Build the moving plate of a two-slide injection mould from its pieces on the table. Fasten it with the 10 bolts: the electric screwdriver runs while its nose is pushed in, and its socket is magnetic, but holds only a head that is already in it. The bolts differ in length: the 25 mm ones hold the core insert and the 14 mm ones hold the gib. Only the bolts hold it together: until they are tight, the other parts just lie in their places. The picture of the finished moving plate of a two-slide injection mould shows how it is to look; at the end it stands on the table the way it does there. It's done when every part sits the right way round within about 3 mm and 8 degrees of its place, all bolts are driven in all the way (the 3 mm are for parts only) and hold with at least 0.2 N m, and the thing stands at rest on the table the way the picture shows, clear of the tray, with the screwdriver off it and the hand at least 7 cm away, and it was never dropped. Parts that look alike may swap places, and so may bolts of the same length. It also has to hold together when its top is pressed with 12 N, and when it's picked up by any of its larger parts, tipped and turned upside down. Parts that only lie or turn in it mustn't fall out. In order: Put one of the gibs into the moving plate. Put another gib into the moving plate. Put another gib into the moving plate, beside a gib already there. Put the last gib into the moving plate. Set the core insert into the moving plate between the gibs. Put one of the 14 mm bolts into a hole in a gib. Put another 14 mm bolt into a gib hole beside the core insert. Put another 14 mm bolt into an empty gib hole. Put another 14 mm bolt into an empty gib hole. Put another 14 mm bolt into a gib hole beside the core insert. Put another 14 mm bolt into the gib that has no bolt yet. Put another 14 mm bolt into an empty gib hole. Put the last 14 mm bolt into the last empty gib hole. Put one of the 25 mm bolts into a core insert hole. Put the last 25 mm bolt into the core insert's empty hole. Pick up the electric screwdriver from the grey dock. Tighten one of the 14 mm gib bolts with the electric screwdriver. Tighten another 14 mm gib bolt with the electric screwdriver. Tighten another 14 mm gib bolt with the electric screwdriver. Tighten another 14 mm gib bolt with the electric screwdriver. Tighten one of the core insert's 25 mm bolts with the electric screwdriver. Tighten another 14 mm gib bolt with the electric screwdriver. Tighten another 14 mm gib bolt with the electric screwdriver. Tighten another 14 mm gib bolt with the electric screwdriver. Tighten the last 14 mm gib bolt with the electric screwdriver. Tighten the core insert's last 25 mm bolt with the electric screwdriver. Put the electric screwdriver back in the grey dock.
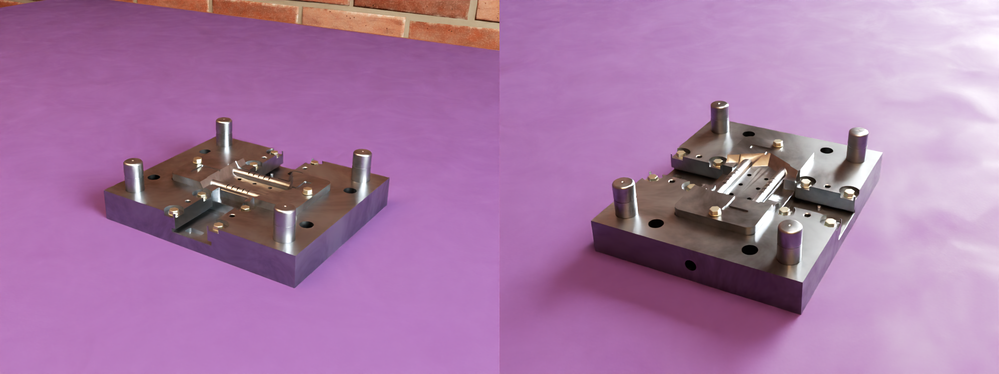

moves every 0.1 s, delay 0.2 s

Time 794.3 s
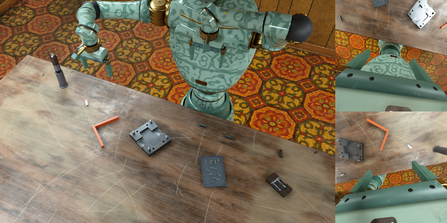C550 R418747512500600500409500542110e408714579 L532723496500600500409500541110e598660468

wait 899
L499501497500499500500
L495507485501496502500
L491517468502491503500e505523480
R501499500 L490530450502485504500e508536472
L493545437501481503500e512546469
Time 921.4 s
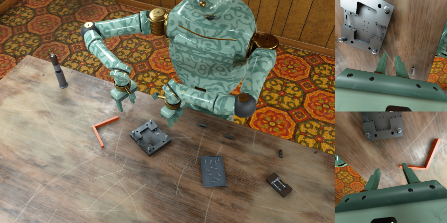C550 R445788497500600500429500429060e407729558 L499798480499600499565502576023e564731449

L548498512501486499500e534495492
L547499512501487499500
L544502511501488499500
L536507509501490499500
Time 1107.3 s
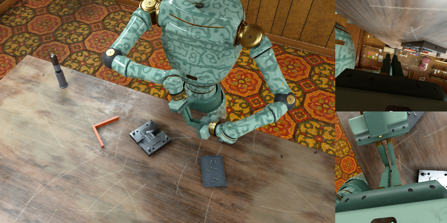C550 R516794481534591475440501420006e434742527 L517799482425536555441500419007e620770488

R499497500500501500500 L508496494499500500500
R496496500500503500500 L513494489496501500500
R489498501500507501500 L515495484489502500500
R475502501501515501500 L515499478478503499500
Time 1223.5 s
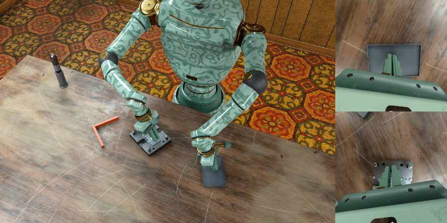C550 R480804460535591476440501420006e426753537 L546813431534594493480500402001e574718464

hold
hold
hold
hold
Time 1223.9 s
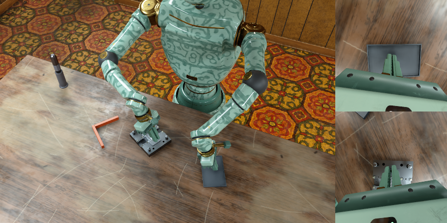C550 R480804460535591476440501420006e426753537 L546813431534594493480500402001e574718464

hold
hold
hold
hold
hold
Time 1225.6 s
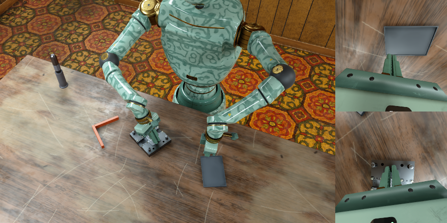C550 R480808460535591476441501420006e427755537 L533803444474597506479500402001e605715466

L470491534511500546500
L473491530509499542500
L475492524507499535500
R500498501 L477495517505499522500
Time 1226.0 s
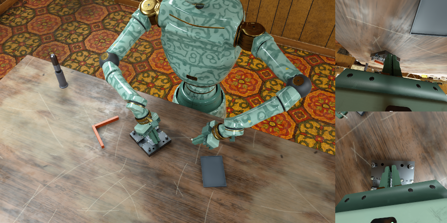C550 R480807460535591476441502420006e427755537 L521801457427566517478501402001e620730471

R500494501 L478497511503499512500e495527506
R501485501 L482499506
R504478501499498500504 L489500503
R512474502500494500500 L495500502e498504500
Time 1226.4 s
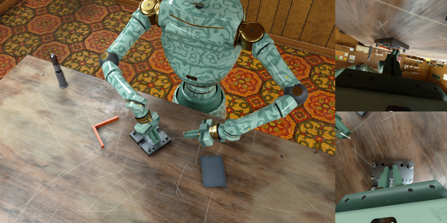C550 R480805460535591476440501420011e426753537 L510799463411542519479500402001e622748476

R522473502500490501500
R533477503500486501500
R540482505500482500500
R541485506500481500500
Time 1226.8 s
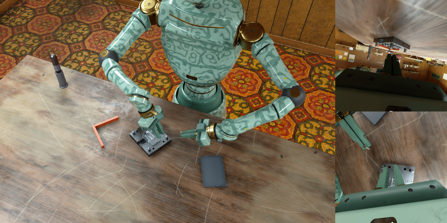C550 R489794461537591480452500412015e429748532 L509799464411542519479500402001e621750476

R538486505500483500500
R529489504500487499500
R518493503499492499500
R508497502499496500500
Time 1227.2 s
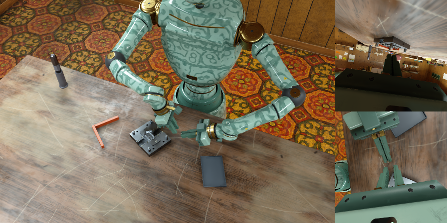C550 R503789463540591489473501404015e436746527 L509799464411542519479500402001e621750476

R503498501500499500500
hold
hold
hold
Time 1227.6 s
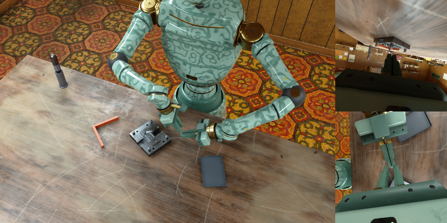C550 R506788463541591491478500403015e439745525 L509799464411542519479500402001e621750476

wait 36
R500501500
R501503500
R503507500
R504509499
R504510499
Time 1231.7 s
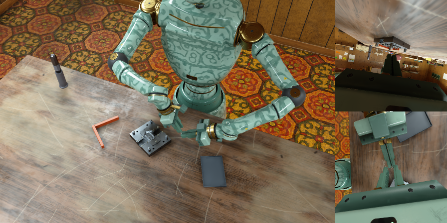C550 R507789463541591491477500403015e440746525 L509799464411542519479500402001e621750476

R504508499
R503506500
R502503500
hold
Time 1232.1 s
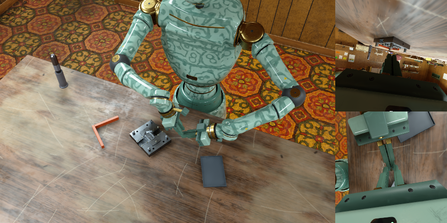C550 R508793462541591491477500403015e441748524 L509799464411542519479500402001e621750476

hold
R500500501500500500485
hold
hold
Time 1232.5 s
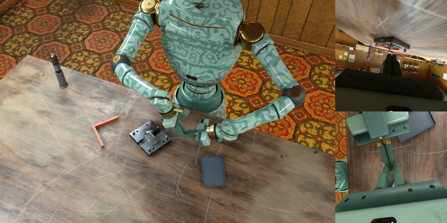C550 R508794462541591491477500403013e442748524 L509799464411542519479500402001e621750476

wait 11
L500499500500500500514
L500499500500500500507
hold
hold
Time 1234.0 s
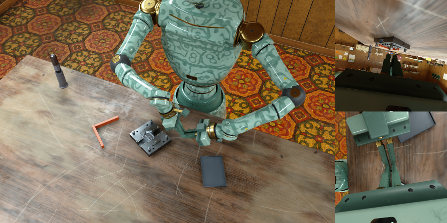C550 R508794462541591491477500403006e441748524 L509799464411542519479500402014e621749476

L501499501
R500498500 L503498501
R500497500 L507497500
R498496501500499500500 L513494498498501499500e511498506
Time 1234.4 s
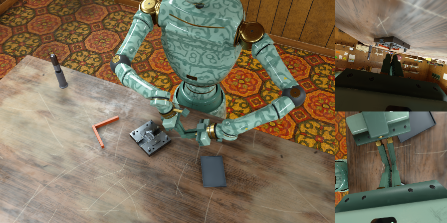C550 R508794462541591491477500403006e441748524 L509799464411542519479500402007e621749476

R495496503500496501500 L520492498495502497540
R484497508500490501500 L526493499487506491540
R472499512500483502500 L530494501479512486540
R461501516500477502500 L532495501474517481500
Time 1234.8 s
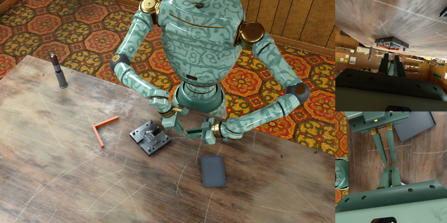C550 R507792463541591493482500402006e441747524 L516796463413546519477496403031e625748478

R455502518500473502500 L534496502471520478500
R453503520501470501500 L536495502471524476500
R453504521501470501500 L537495501474526475500
R453505521501471500500 L537494501477529474500
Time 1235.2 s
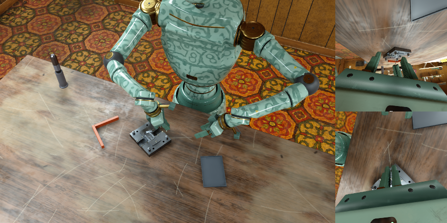C550 R490793469539592506516499401006e434747529 L530794463435574515449471419055e631735479

R454505520502472498500 L537493502480531473500
R463508515502477498500 L536493502483531473500
R474512510501484499500 L535493501487530474500
R487512506501492500500 L527494501491523480500
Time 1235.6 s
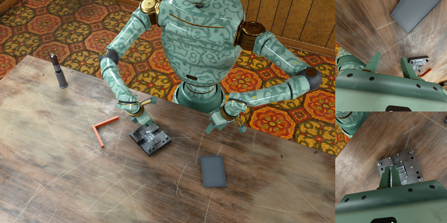C550 R471795477535591522554500416006e428747533 L546791463471595507412477458055e630727478

R495508502500497500500 L517495501495515487500
R499505500500499500500 L509497501498508492500
R500503500 L505498501499504495500
L503499501500502498500
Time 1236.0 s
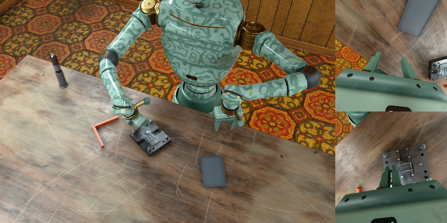C550 R466800479533590527563500422006e427749534 L555788462497600500401497487055e627722475

L502499501500501499500
R501500500
hold
hold
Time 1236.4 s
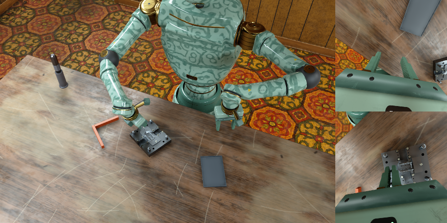C550 R466800479533591527563500422006e427750534 L556788463500600500401500489055e626722475

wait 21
R500500501
R500501501
R500503500
R501505500
R501505500
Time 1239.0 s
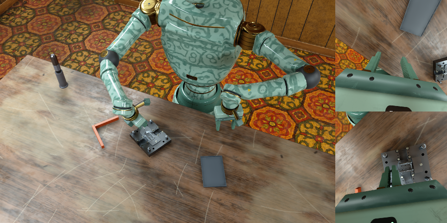C550 R466801479533591527563500422006e428750534 L556788462500600500401500489055e626722475

R500504501
hold
R500501501
hold
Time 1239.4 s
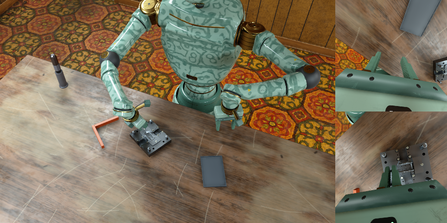C550 R467803479533590527563500422006e428751534 L556788462500600500401500489055e626722475

hold
R500500500
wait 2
R500500501
hold
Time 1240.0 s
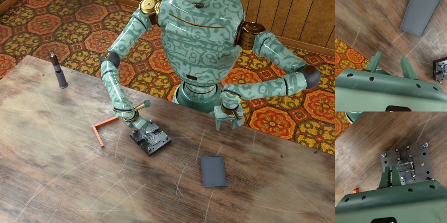C550 R467803479533591527563500422006e428751534 L556788462500600500401500489055e626722475

R500500501
hold
R500500500
R500501500
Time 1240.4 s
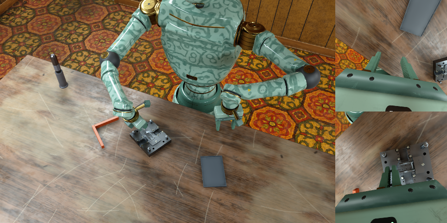C550 R467803479533591527563500422006e428752534 L556788462500600500401500489055e626722475

hold
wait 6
R500500501
R501502501
R501504501
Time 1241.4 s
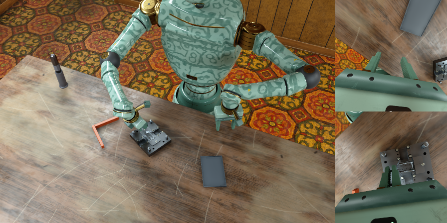C550 R466804479533591527563500422006e428752534 L556788462500600500401500489055e626722475

R501504501
R500504501
R500504501
R500504500
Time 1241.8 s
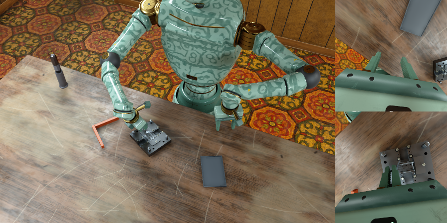C550 R467805479533591527563500422006e429753535 L556788462500600500401500489055e626722475

R500503500
R500502501
R500501501
R500500501500500500515
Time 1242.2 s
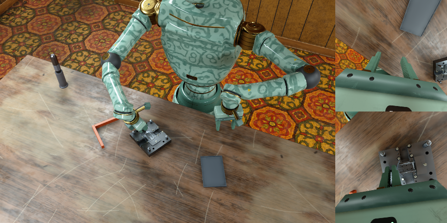C550 R467807479533590527563500422006e429753534 L556788462500600500401500489055e626722475

R500500501500500500505
hold
hold
R500499500
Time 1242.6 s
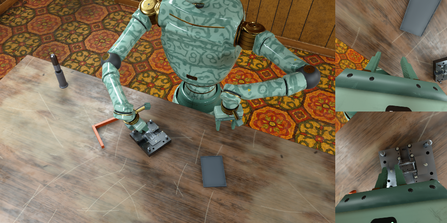C550 R467808479533591527563500422016e429754535 L556788462500600500401500489055e626722475

hold
R501498500
R501496500
R500491501
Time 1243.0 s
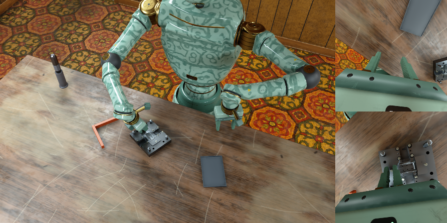C550 R467807479533591527563500422011e429754535 L556788462500600500401500489055e626722475

R499483501
R499477501
R500478500
R501484500
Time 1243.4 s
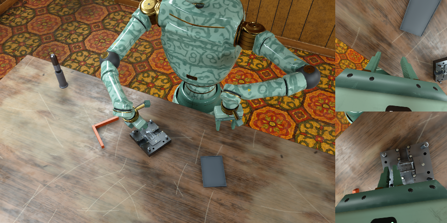C550 R466802479533591527563500422011e428752535 L556788462500600500401500489055e626722475

R501492500
hold
hold
hold
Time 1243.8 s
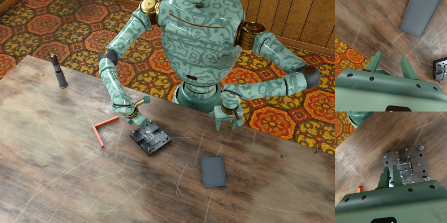C550 R467797479533591527563500422011e427748534 L556788462500600500401500489055e626722475

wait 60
R499499501500501500540
R494497504501504502540
R488494509502509504540
R477489516504517507515
R469485522505524510500
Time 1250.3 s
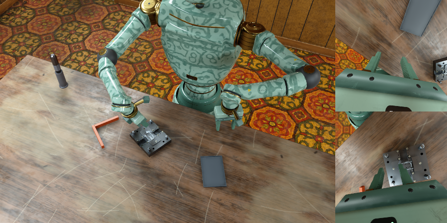C550 R465796480532591526560502420051e426747535 L556788462500600500401500489055e626722475

R463482526506528511500
R461481528506530511500
R461482528506531511500
R461482529506531511500
